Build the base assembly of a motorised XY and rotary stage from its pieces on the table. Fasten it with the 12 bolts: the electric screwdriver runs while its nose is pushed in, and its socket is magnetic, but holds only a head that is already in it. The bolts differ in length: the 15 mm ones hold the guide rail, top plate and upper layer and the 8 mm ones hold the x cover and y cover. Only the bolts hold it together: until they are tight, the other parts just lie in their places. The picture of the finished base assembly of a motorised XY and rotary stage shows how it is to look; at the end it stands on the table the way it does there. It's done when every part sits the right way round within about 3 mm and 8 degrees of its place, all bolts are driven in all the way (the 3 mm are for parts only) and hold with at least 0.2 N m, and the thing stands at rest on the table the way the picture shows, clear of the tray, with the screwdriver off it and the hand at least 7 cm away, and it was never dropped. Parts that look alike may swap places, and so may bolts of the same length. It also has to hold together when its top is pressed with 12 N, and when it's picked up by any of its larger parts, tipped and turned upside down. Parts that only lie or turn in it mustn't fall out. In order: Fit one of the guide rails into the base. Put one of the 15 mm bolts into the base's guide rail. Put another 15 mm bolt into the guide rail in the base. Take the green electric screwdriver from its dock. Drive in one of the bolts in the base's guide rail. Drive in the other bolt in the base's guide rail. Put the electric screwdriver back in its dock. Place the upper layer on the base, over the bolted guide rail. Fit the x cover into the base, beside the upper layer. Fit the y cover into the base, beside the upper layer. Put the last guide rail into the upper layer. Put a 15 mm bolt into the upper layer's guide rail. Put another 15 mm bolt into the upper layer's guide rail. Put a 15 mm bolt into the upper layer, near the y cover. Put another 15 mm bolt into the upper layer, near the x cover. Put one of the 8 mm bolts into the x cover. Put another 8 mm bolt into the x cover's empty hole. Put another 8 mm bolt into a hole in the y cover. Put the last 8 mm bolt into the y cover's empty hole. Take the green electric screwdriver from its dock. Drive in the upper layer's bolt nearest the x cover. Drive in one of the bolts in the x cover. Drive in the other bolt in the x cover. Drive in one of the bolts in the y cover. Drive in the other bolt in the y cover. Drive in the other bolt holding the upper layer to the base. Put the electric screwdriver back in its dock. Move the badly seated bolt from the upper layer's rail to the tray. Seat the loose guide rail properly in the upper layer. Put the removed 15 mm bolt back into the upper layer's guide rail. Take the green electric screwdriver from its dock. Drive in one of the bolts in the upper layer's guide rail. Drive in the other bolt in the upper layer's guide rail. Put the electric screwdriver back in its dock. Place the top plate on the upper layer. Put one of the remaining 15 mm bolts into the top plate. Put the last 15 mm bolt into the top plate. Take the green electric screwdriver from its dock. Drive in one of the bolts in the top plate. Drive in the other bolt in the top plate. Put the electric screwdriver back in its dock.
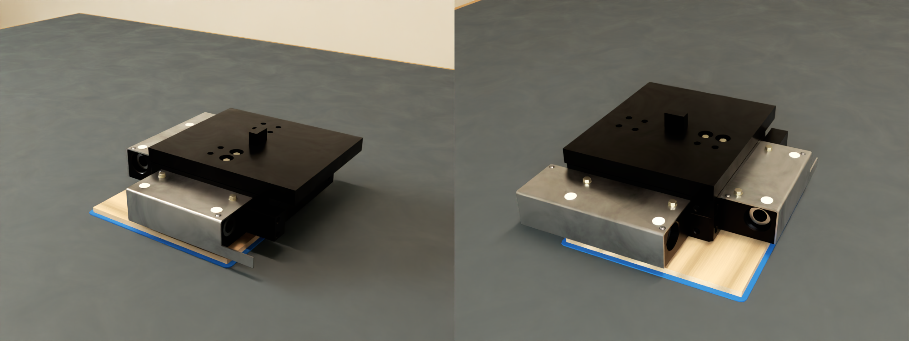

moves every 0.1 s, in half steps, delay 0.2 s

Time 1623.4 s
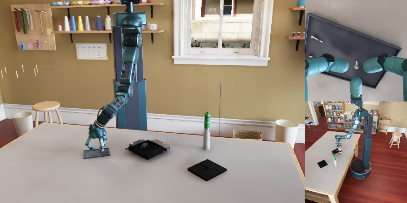C518 R418692622499600500600501504028t500477636i519511636m481511636e454620685

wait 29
R504496499500506500500m499500500
R511488499500514500500
R519482500500530500500t500498500i502501500m498501500
R529482501500546500500
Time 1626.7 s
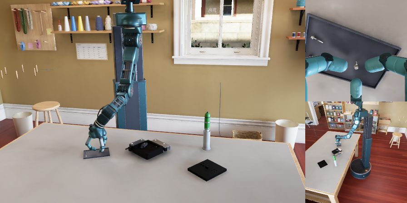C518 R418691623499600500600501503030t500476637i520512636m480512636e454620685

R536484499500558500500t500497500i503502500m497501500
R540484499500562500500i502501500
R542484501501564498500t500497500i502501500m497502500
R542484501501566498500m498501500
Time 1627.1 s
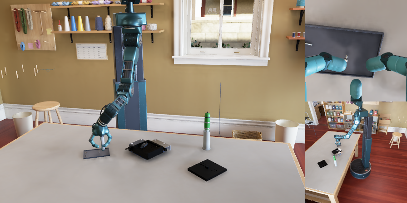C518 R423688623499600499596501474034t500474637i522513636m478513636e456618681

R541484497501566498500t500497500i502501500m498501500
R541484491498566499500i502501500
R539488477490564499500t500497500i503502500m497501500
R537492460480560497500
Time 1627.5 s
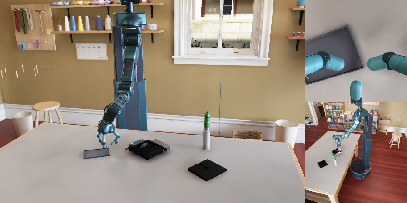C518 R432685623499600499575500433040t500471637i524514636m475514637e457614675

R535496453476560496500t500497501i503502501m497502501
R535494453475560494500
R534496461478562490500
R532494467480562489500
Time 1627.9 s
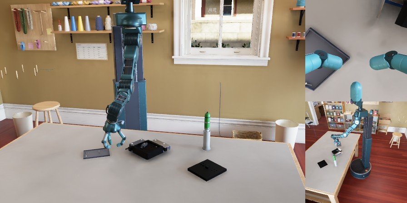C518 R440683615498599488539490409046t500468637i527516637m473516637e458609670

R532492475485564489500
R534492482487564487500
R535492489492564485500
R535492495495562484500
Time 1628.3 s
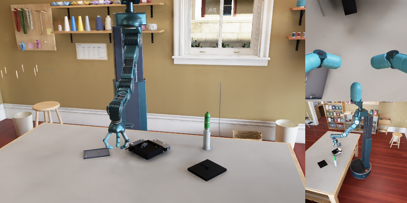C518 R447682608496597476495476403049t500467637i528516637m472516637e458609669

R537490502499562483500
R540490511504562482500
R542488520508562482500
R545488530513562481500
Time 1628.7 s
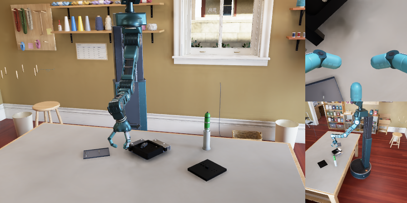C518 R454680606494597474451475416049t500467637i529516637m472516637e458611671

R547488541518562483500
R550490553524560485500
R549492554525558489500
R547492547522560492500
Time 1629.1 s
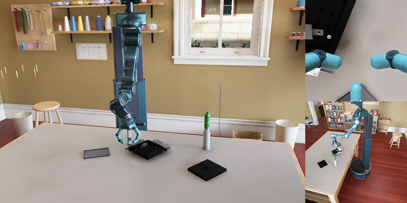C518 R464677612497599485417489445049t500467637i529516637m472516637e460615677

R545494534514564496500
R543496517507566498500
R540496505503566499500
R540496501500564500500
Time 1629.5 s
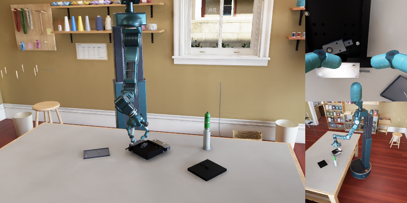C518 R474676622500600500401500483049t500467637i529516637m472516637e463621685

R540500501498564499500
R540504501498560499500
R532512500500548500500
R519524500500530500500
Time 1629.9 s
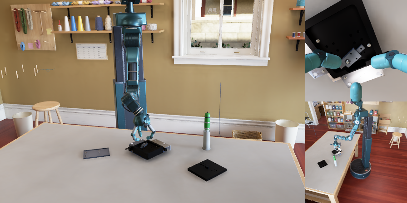C518 R482675623500600501404500529049t500467637i529516637m472516637e466625693

R508526501500514500500
R502516501
hold
hold
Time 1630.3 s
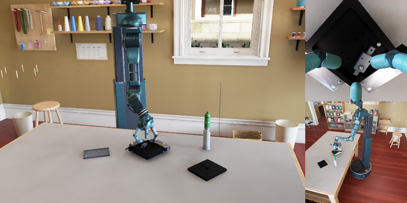C518 R487679623500600501414500552049t500467637i529516637m472516637e468627697

hold
hold
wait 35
R500504500
R500514500
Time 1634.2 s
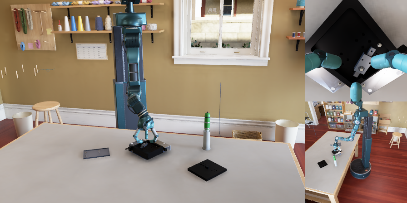C518 R487679623500600501414500552049t500467637i529516637m472516637e468627697

R500522500
R500526500
R500524500
R500520500
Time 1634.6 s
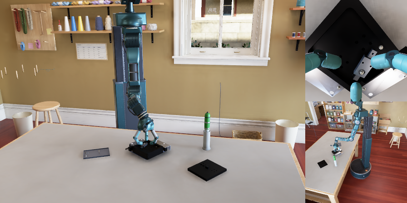C518 R487683623500600501414500552049t500467637i529516637m472516637e468627697

R500514500
hold
hold
hold
